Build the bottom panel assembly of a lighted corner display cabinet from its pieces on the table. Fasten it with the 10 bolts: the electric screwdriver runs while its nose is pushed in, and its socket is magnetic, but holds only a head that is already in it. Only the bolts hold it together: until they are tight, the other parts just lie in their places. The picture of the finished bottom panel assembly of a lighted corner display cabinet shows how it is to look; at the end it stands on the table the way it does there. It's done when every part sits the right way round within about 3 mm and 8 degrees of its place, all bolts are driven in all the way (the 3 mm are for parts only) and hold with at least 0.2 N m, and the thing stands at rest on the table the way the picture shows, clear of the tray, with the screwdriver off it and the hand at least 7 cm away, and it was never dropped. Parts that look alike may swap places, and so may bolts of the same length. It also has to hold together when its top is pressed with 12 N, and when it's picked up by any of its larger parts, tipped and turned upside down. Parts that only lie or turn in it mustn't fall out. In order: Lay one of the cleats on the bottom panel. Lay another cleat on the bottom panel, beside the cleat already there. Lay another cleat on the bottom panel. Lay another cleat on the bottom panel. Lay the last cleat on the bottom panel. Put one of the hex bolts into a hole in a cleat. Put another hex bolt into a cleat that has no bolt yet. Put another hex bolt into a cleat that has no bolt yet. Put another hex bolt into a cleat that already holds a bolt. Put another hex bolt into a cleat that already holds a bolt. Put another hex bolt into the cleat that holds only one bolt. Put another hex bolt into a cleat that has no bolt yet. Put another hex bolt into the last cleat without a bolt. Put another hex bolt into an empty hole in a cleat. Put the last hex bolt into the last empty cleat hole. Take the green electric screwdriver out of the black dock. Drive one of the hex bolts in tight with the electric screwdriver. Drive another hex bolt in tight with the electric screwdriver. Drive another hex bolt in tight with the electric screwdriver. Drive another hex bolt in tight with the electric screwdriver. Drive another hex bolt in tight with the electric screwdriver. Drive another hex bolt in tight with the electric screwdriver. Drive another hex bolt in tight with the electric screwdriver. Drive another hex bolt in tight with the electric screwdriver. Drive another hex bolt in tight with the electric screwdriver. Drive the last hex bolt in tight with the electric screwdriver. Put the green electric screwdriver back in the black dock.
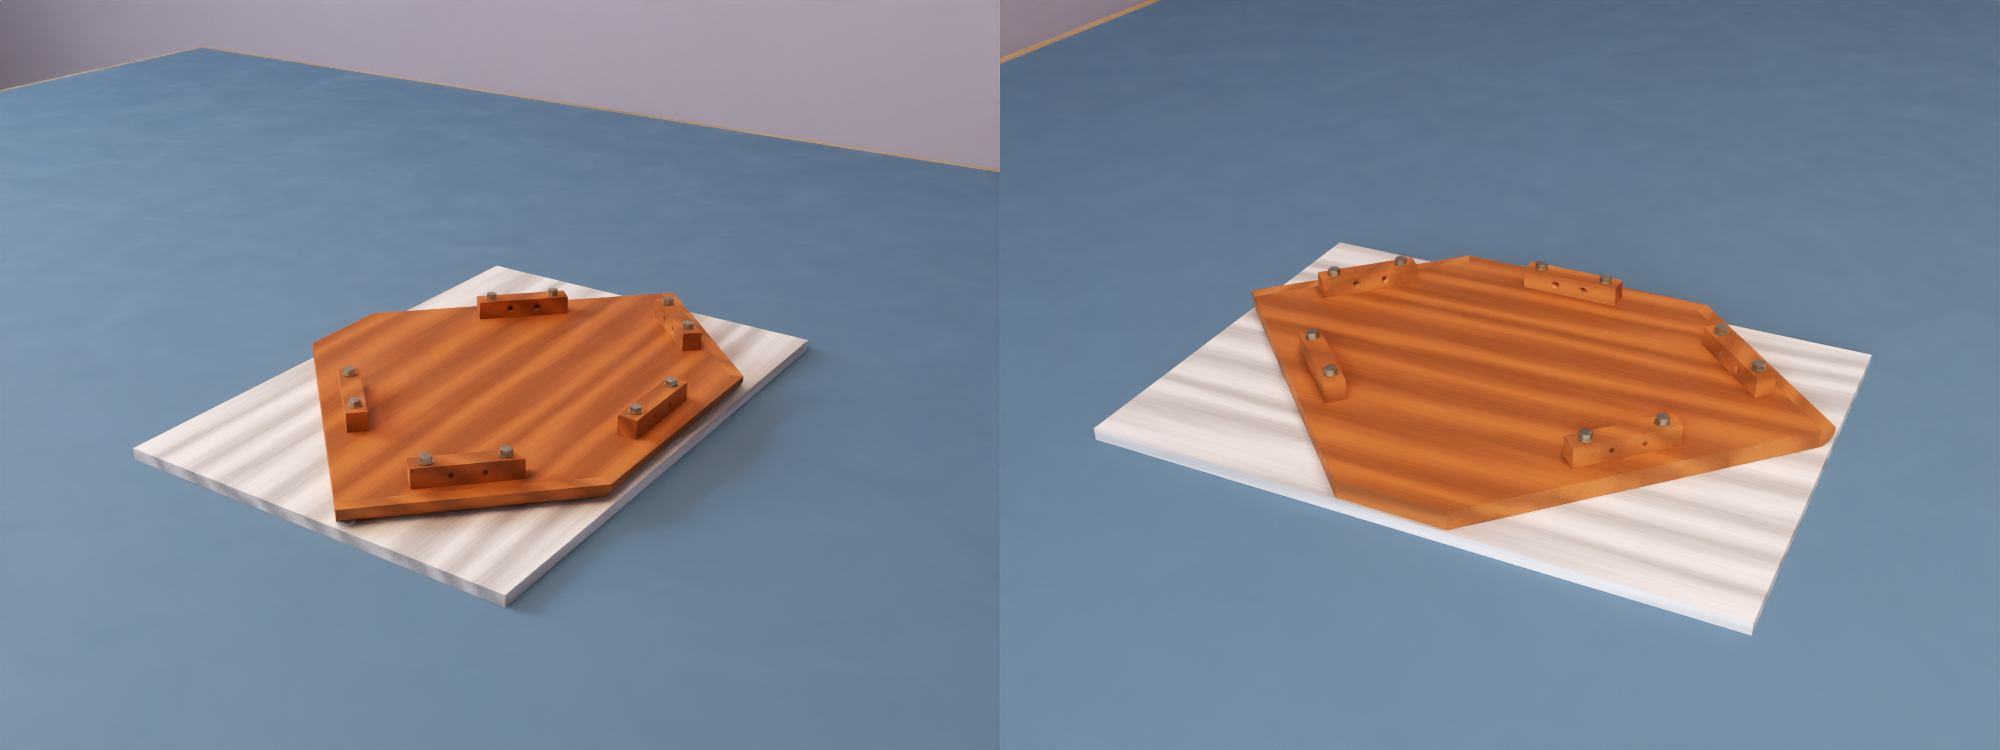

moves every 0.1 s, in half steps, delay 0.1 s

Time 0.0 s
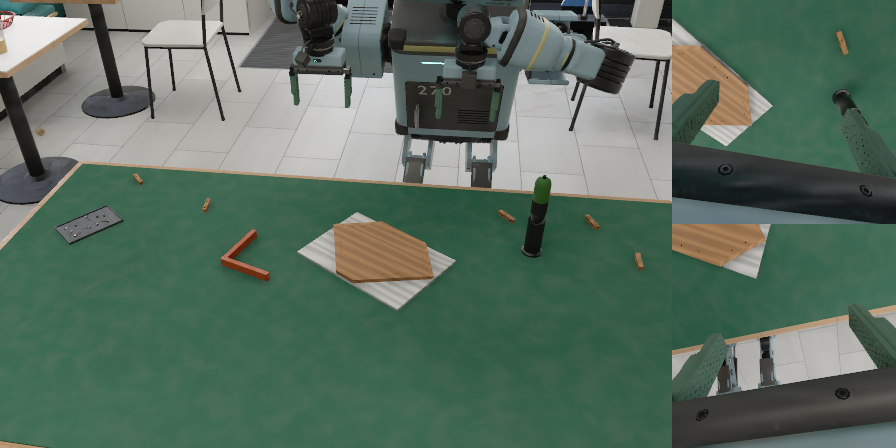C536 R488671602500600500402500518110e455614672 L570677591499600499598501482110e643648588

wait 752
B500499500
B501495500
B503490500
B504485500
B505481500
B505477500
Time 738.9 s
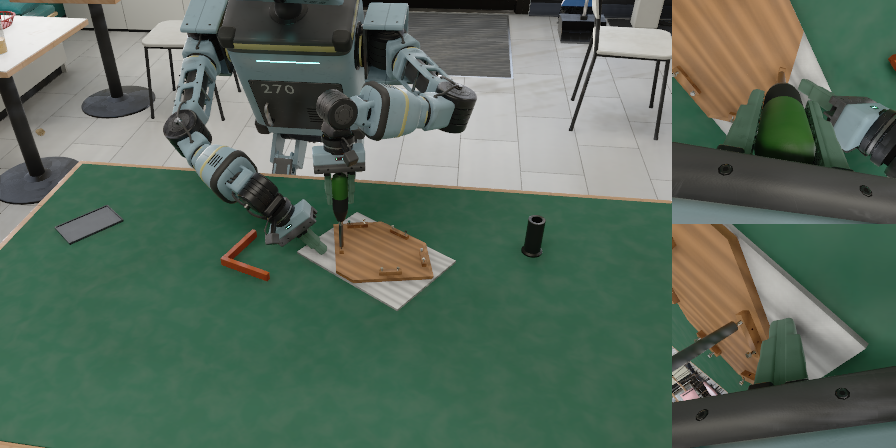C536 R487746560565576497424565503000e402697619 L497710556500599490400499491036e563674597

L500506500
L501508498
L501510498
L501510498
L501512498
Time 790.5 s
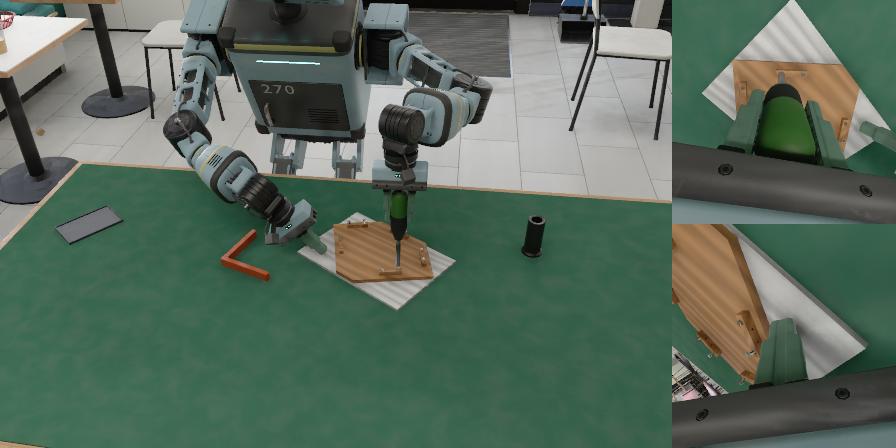C536 R487746560565576497424565503000e402697619 L529708535499599490401500514036e573670602

hold
hold
hold
hold
hold
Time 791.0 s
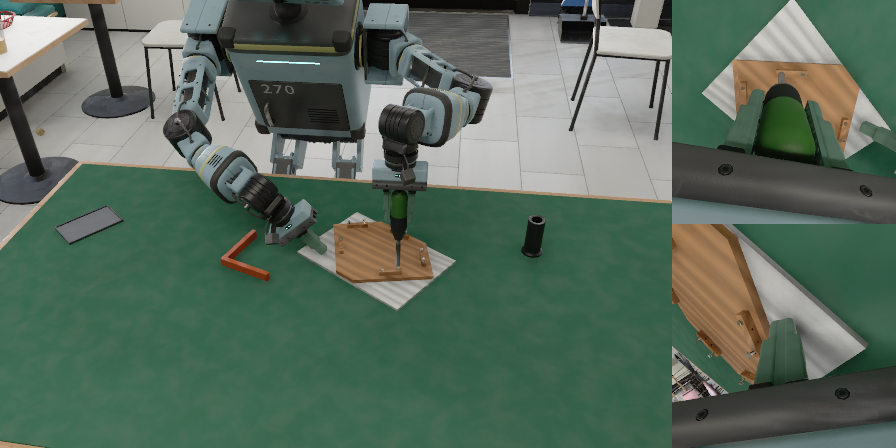C536 R487746560565576497424565503000e402697619 L529708535499599490401500514036e573670602

hold
hold
hold
hold
hold
hold
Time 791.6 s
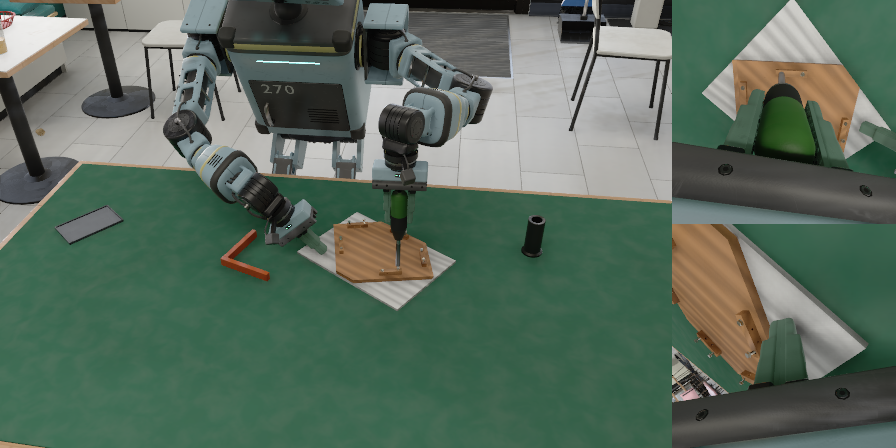C536 R487746560565576497424565503000e402697619 L528708535499599490401500514036e573670602

hold
hold
hold
hold
hold
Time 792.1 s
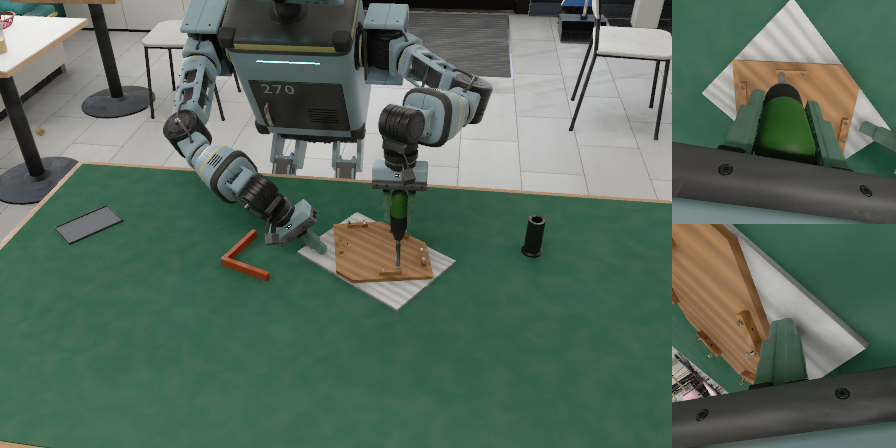C536 R487746560565576497424565503000e402697619 L528708535499599490401500514036e573670602

hold
hold
hold
hold
hold
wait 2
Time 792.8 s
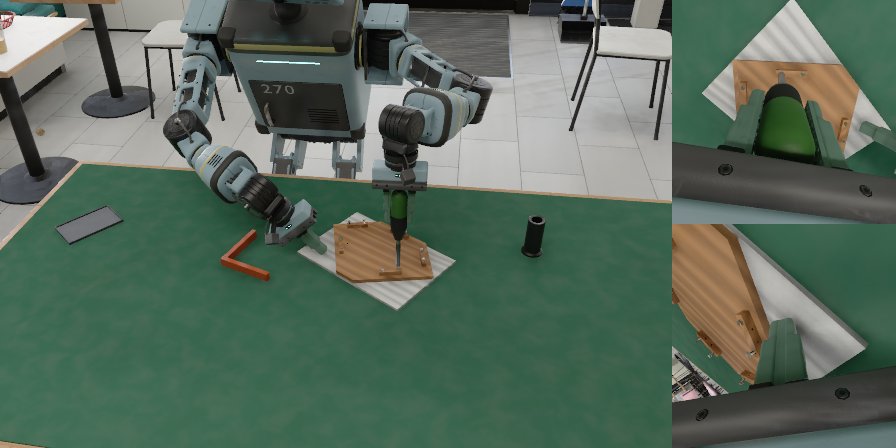C536 R487746560565576497424565503000e402697619 L528708535499599490401500514036e573670602

hold
hold
hold
hold
hold
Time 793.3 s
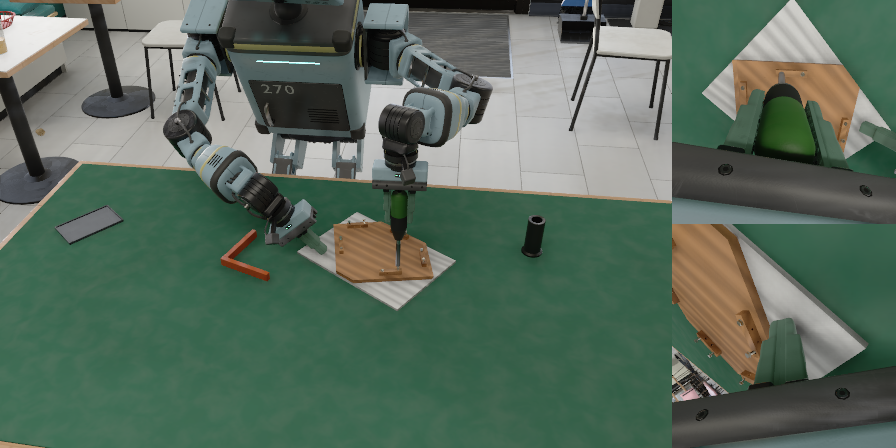C536 R487746560565576497424565503000e402697619 L529708535499599490401500514036e573670602

hold
hold
hold
hold
hold
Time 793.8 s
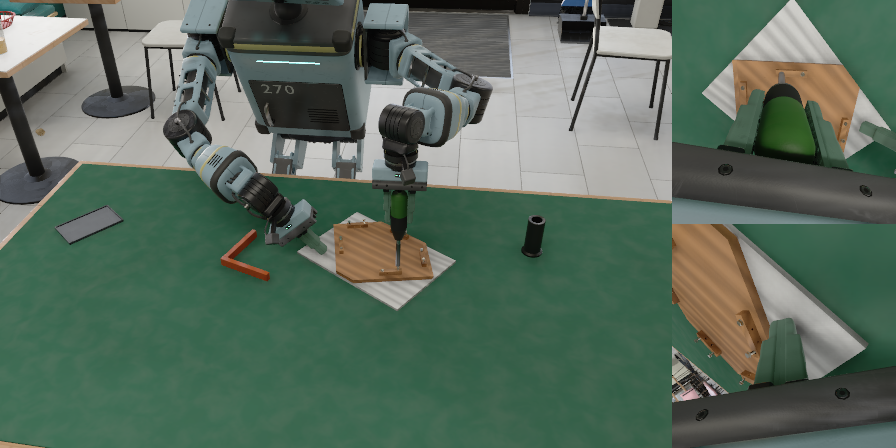C536 R487746560565576497424565503000e402697619 L529708535499599490401500514036e573670602

hold
hold
hold
hold
hold
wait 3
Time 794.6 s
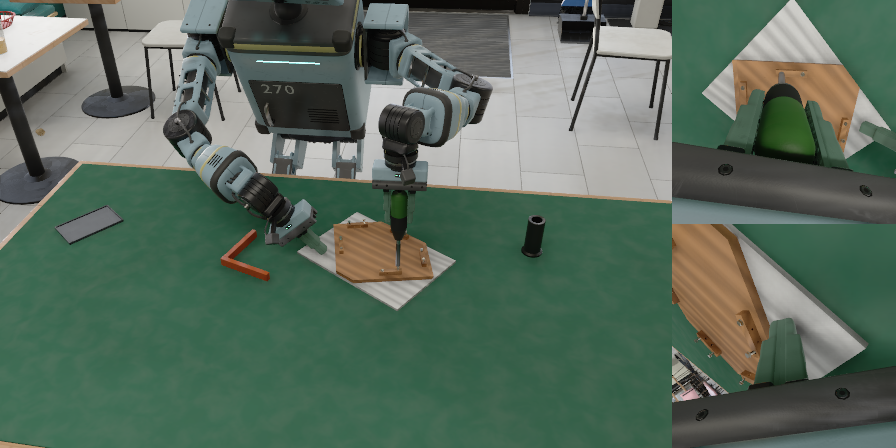C536 R487746560565576497424565503000e402697619 L528708535499599490401500514036e573670602

hold
hold
hold
hold
hold
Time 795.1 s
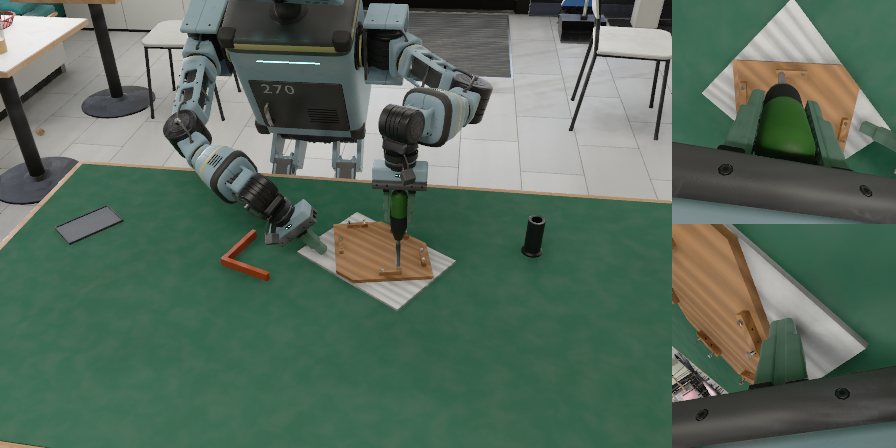C536 R487746560565576497424565503000e402697619 L528708535499599490401500514036e573670602

hold
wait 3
L500500500
L502502501
hold
L502502499
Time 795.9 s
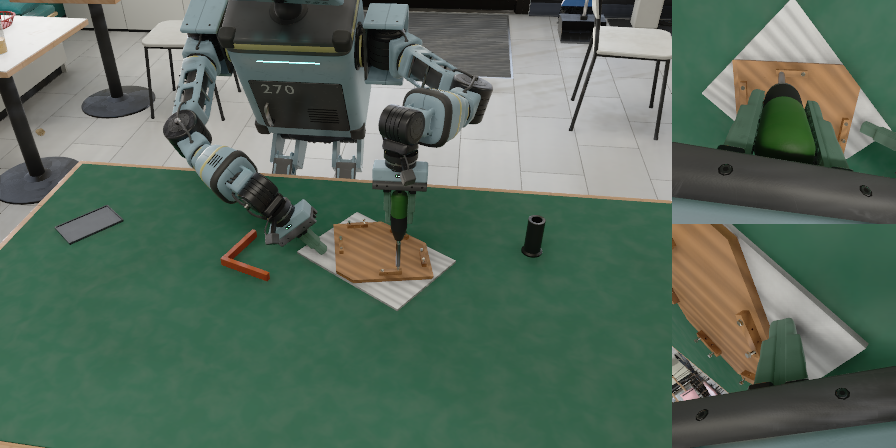C536 R487746560565576497424565503000e402697619 L529708535499599490401500514036e573671602

L502502499
L502502501
L500500500
hold
hold
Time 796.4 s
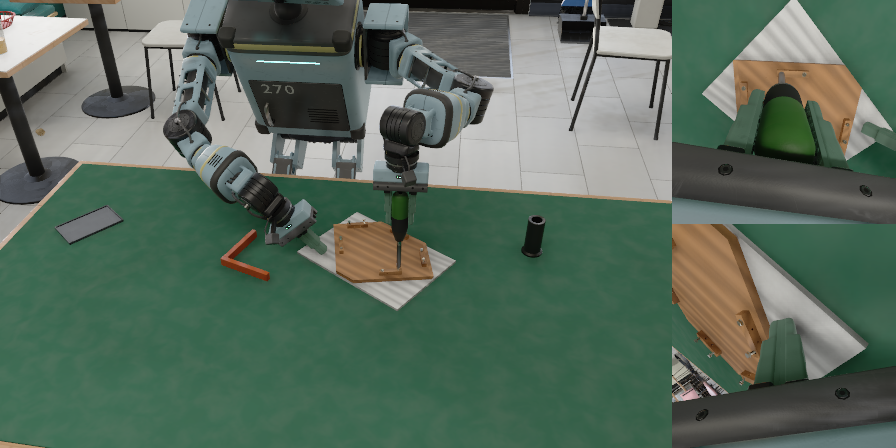C536 R487746560565576497424565503000e402697619 L529709535499599490401500514036e573671602

hold
hold
hold
hold
hold
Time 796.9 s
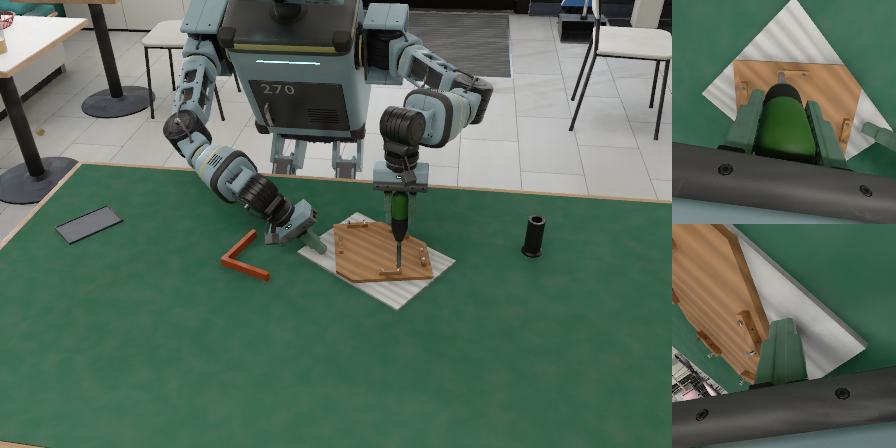C536 R487746560565576497424565503000e402697619 L529709535499599490401500514036e573671602

hold
hold
hold
hold
hold
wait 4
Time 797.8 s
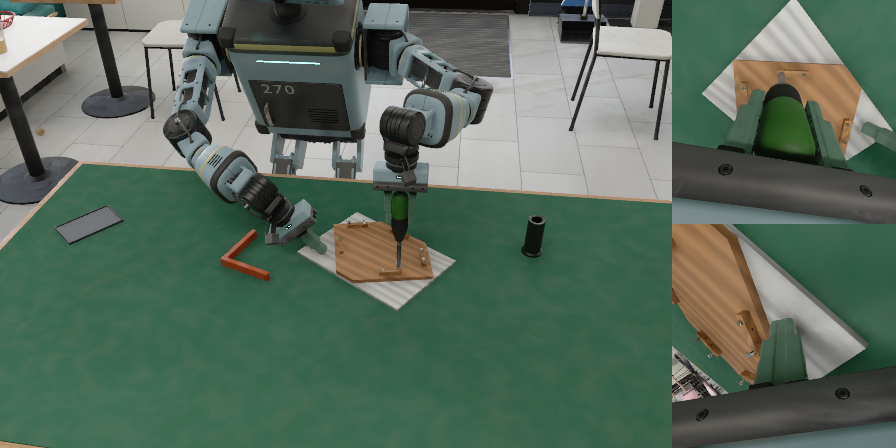C536 R487746560565576497424565503000e402697619 L529709535499599490401500514036e573671602

hold
hold
hold
hold
hold
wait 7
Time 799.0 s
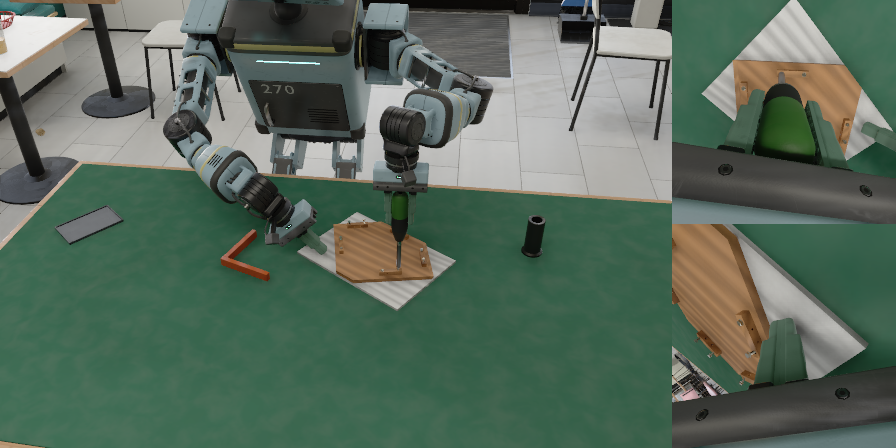C536 R487746560565576497424565503000e402697619 L529709535499599490401500514036e573671602

hold
hold
L499500498
hold
hold
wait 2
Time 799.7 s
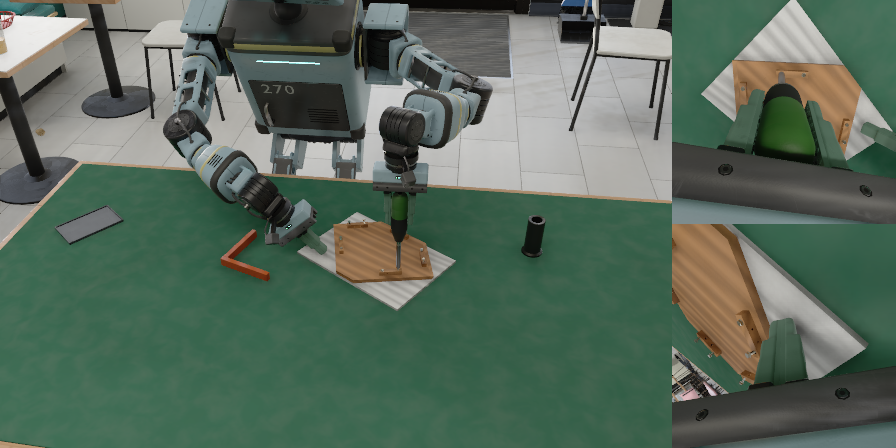C536 R487746560565576497424565503000e402697619 L529709535499599490401500514036e573671602

L502500501
hold
L502500501
L502500501
hold
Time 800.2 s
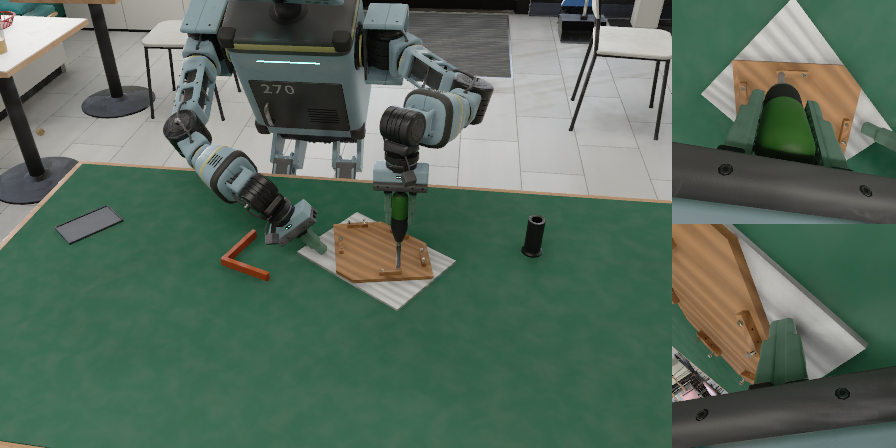C536 R487746560565576497424565503000e402697619 L529709535498599489401500514036e573671602

hold
hold
hold
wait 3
Le492516498
hold
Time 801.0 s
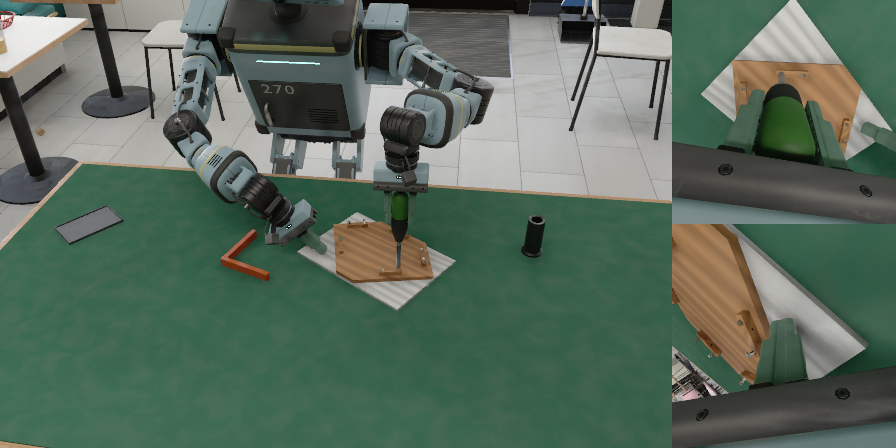C536 R487746560565576497424565503000e402697619 L529709535498599489401500514036e574671602

hold
hold
hold
hold
hold
hold
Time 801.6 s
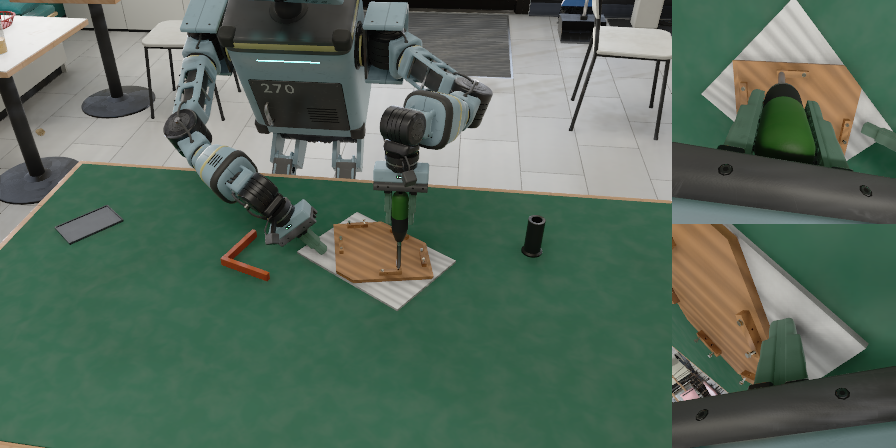C536 R487746560565576497424565503000e402697620 L529709535498599489401500514036e573673602

hold
hold
hold
hold
hold
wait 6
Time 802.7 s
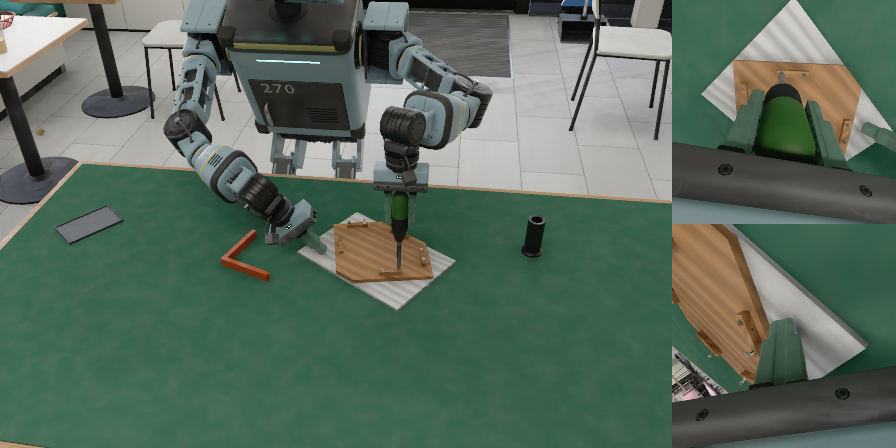C536 R487746560565576497424565503000e402697620 L529709535498599489401500514036e573673602

hold
hold
hold
hold
hold
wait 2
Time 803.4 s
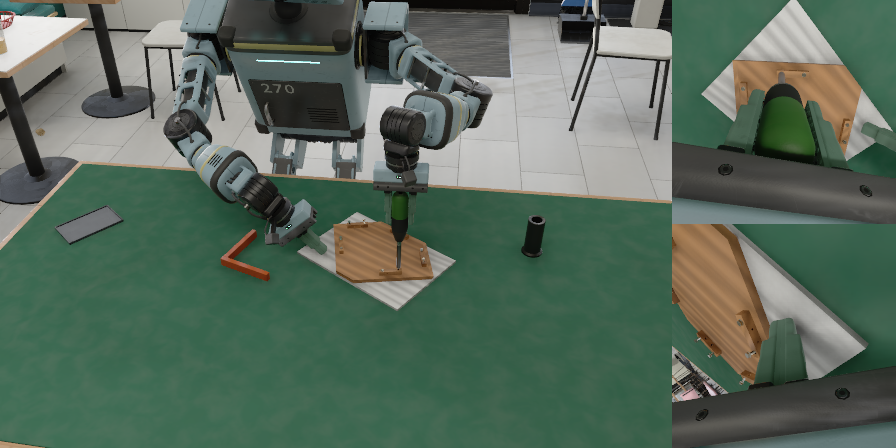C536 R487746560565576497424565503000e402697620 L529709535498599489401500514036e573673602

hold
hold
hold
hold
hold
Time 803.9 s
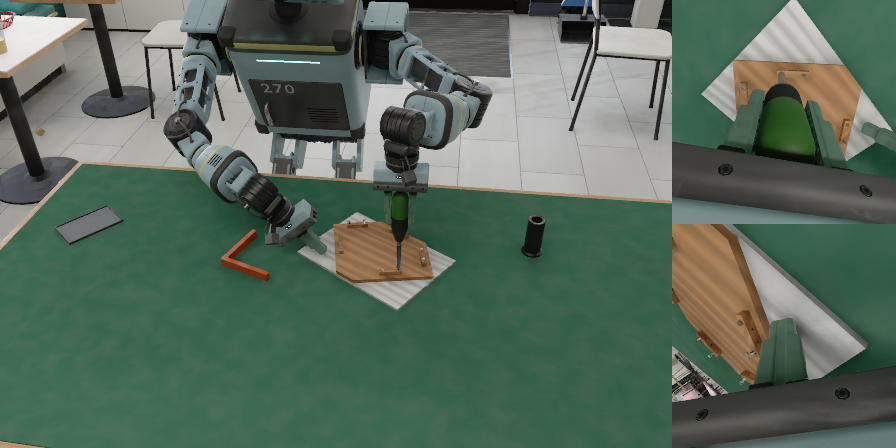C536 R487746560565576497424565503000e402697620 L529709535498599489401500514036e573673602

hold
hold
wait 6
L501500502
hold
L500500500
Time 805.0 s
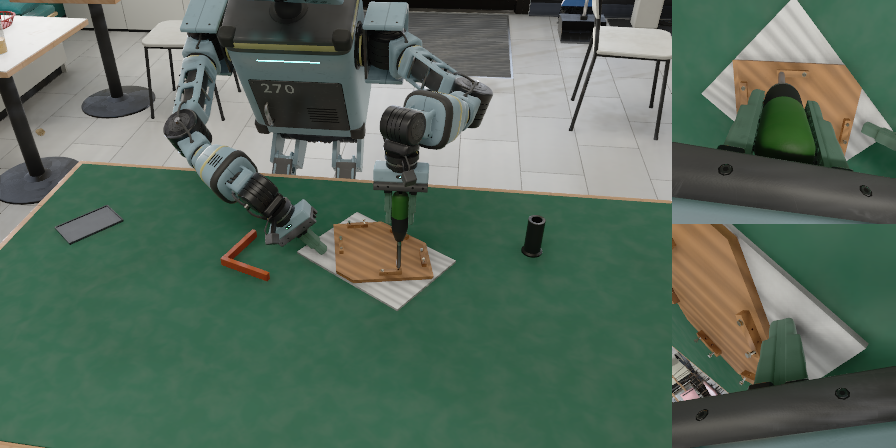C536 R487746560565576497424565503000e402697620 L529709535499599489401500514036e573673602

hold
L499498498
L499500498
L501500498
hold
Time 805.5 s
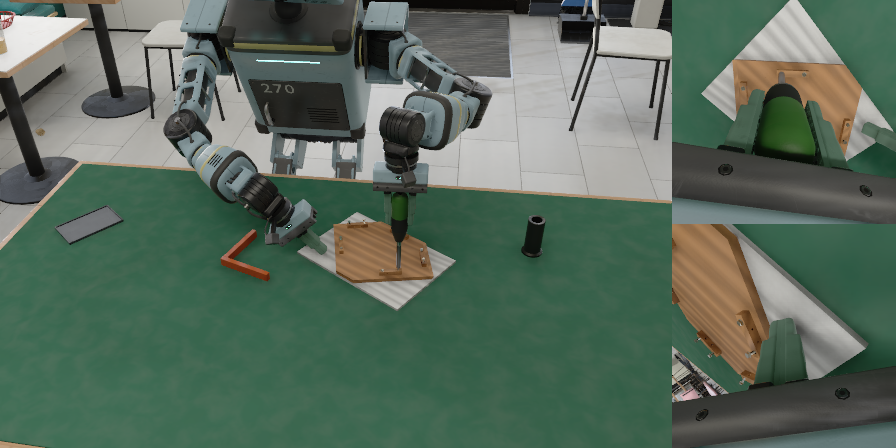C536 R487746560565576497424565503000e402697620 L529710535499599490401500514036e573673602

L502500501
L502502501
hold
hold
L500502500
hold
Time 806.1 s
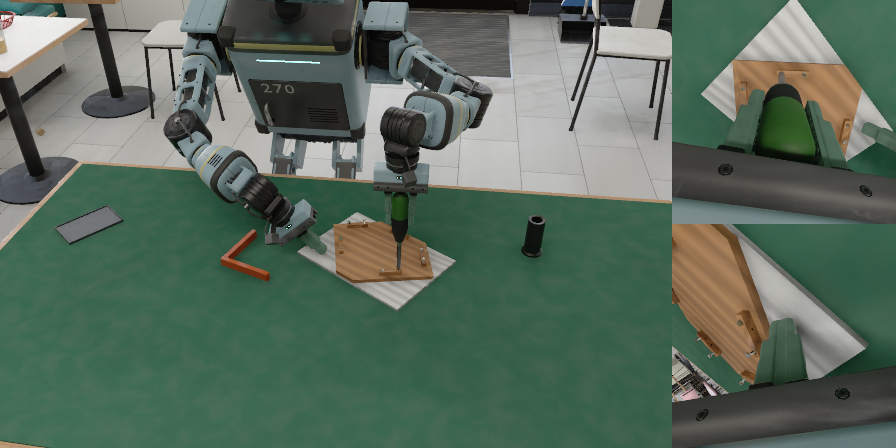C536 R487746560565576497424565503000e402697620 L529710535498599489401500514036e573673602

L500500500
hold
hold
hold
hold
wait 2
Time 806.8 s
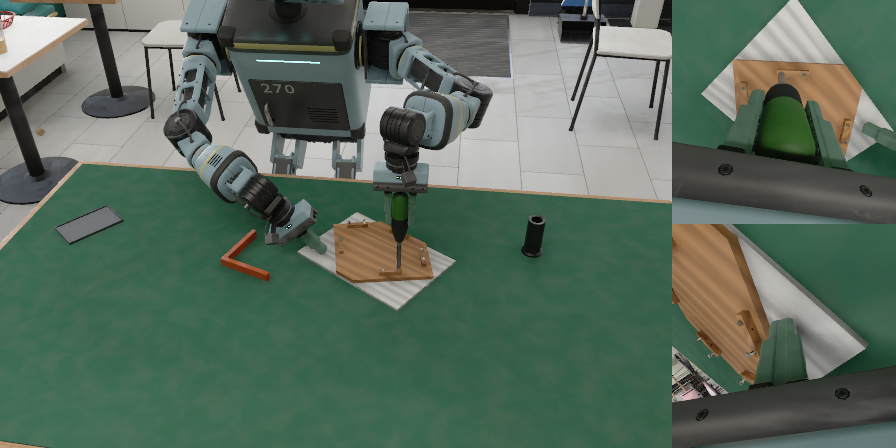C536 R487746560565576497424565503000e402697620 L529710535499599489401500514036e573673602

hold
hold
Le492516498
hold
hold
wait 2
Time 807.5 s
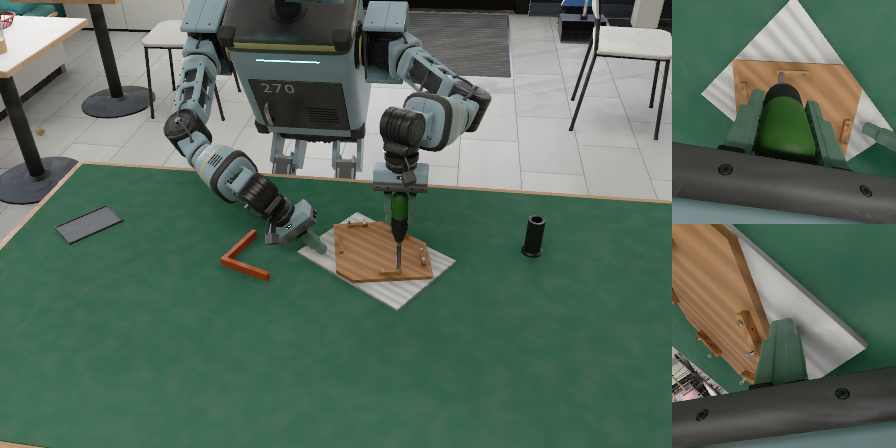C536 R487746560565576497424565503000e402697620 L529710535499599489401500514036e572676602

hold
hold
hold
hold
hold
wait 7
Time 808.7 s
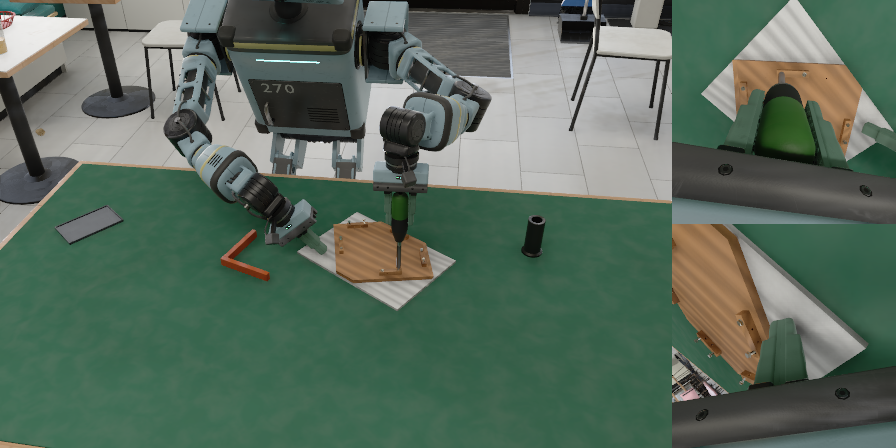C536 R487746560565576497424565503000e402697620 L529710535499599489401500514036e572676602

hold
hold
hold
hold
hold
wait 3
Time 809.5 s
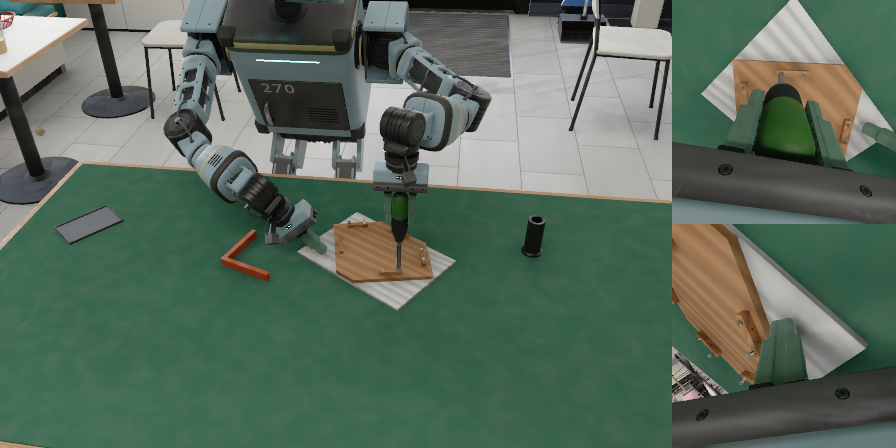C536 R487746560565576497424565503000e402697620 L529710535499599489401500514036e572676602

hold
hold
hold
hold
hold
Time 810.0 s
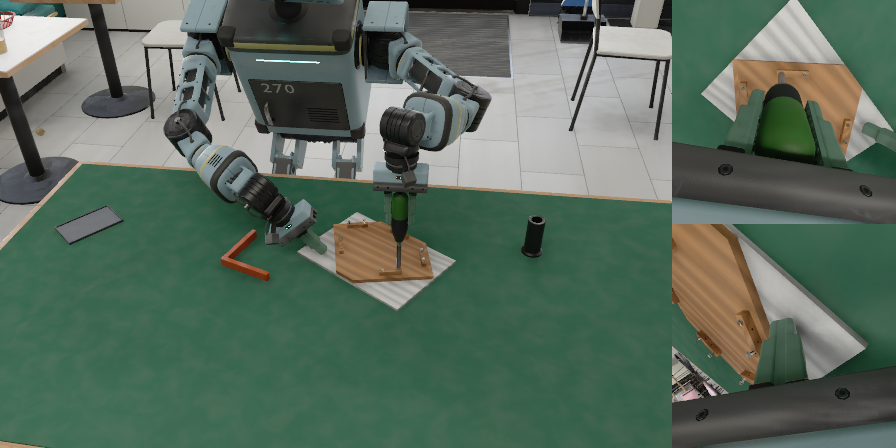C536 R487746560565576497424565503000e402697620 L529710535499599489401500514036e572676602

hold
hold
hold
hold
hold
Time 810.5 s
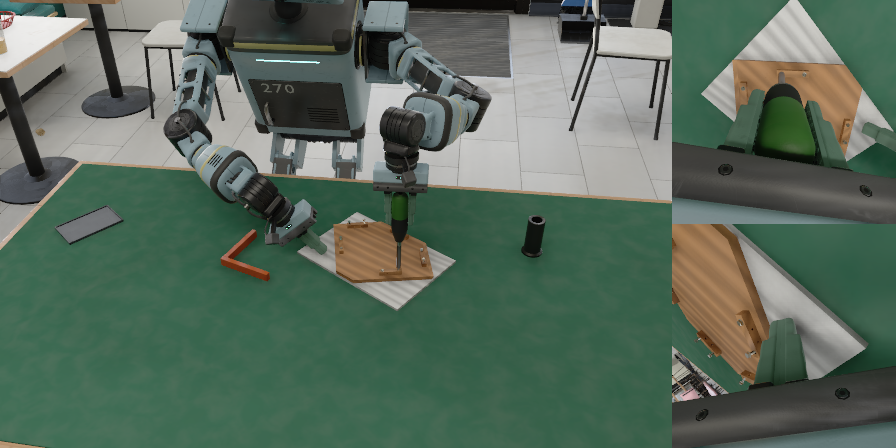C536 R487746560565576497424565503000e402697620 L529710535499599489401500514036e572676602

hold
hold
hold
hold
L501500498
L501502498
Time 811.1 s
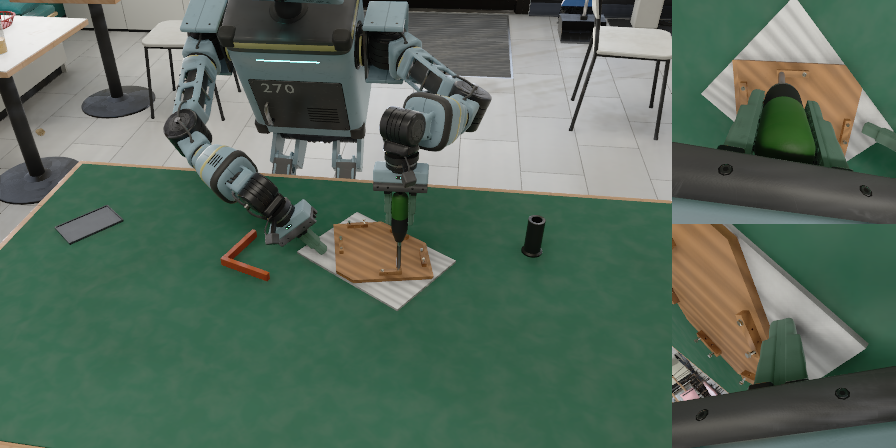C536 R487746560565576497424565503000e402697620 L529710535499599489401500514036e572676602

L501504498
L501506498
L501510498
L500512500
L500512500
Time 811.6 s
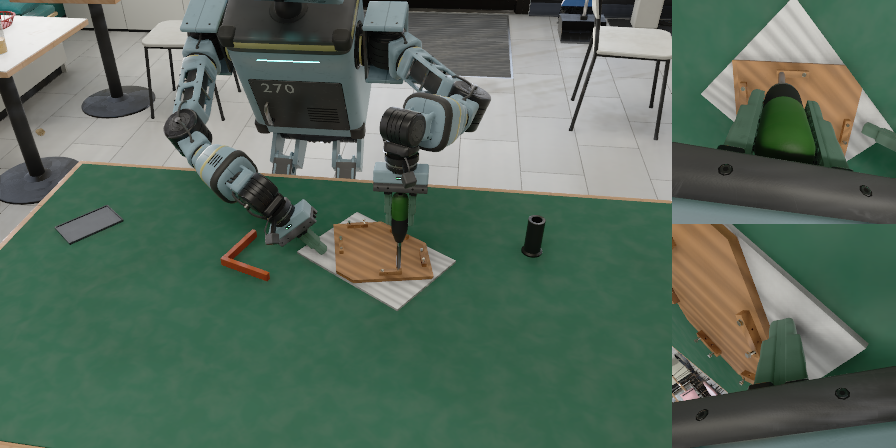C536 R487746560565576497424565503000e402697620 L529710535499599490401500514036e572676602

L501514498
hold
hold
hold
hold
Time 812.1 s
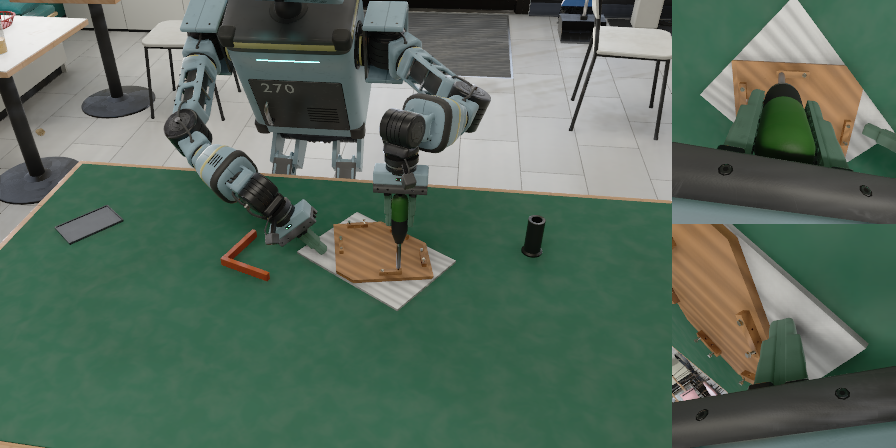C536 R487746560565576497424565503000e402697620 L529711535499599490401500514036e572676602

hold
hold
hold
L502512501
hold
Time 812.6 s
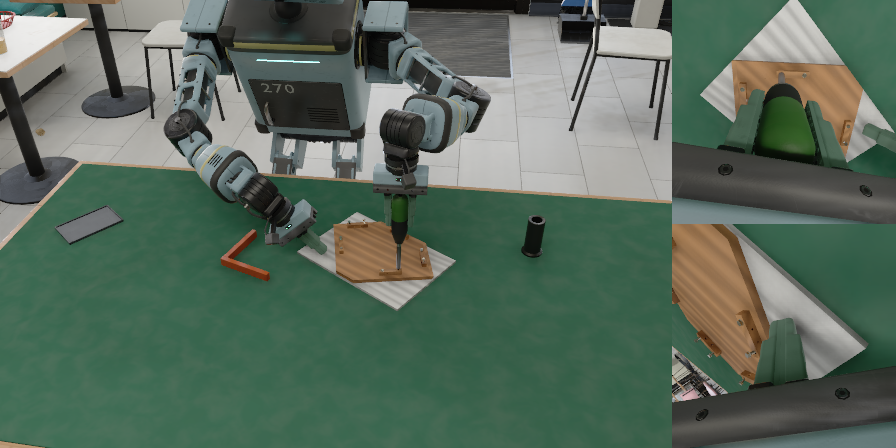C536 R487746560565576497424565503000e402697620 L529711535499599490401500514036e572676602

hold
L501512498
hold
hold
hold
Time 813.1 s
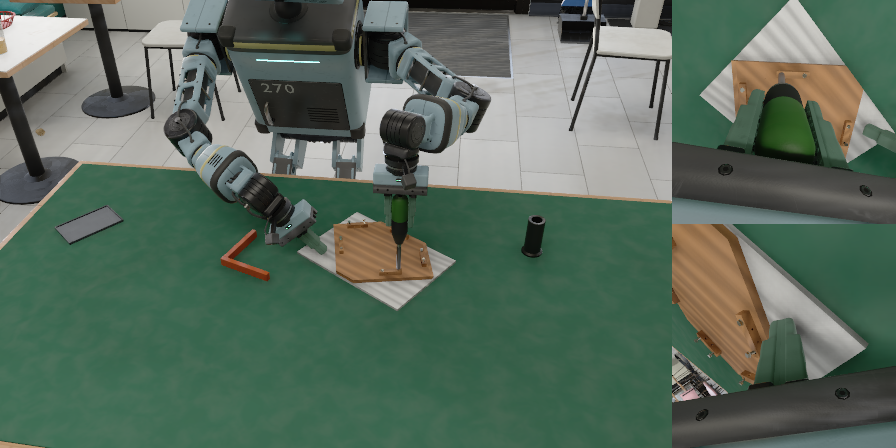C536 R487746560565576497424565503000e402697620 L529711535499599489401500514036e572676602

hold
hold
hold
hold
hold
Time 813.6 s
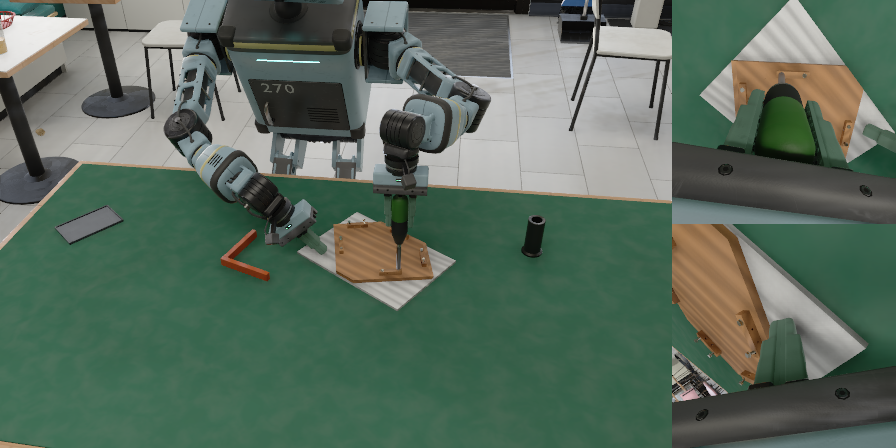C536 R487746560565576497424565503000e402697620 L529711535499599490401500514036e572676602

hold
hold
L500512500
hold
hold
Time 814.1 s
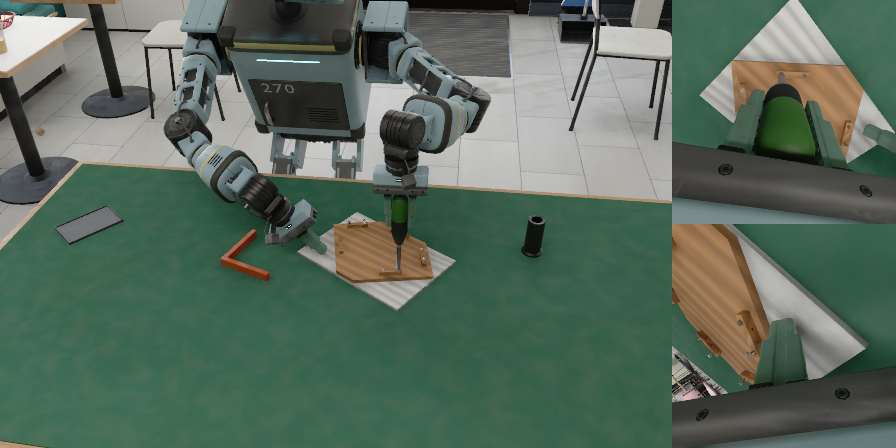C536 R487746560565576497424565503000e402697620 L529711535499599489401500514036e572676602

hold
L502510499
hold
hold
hold
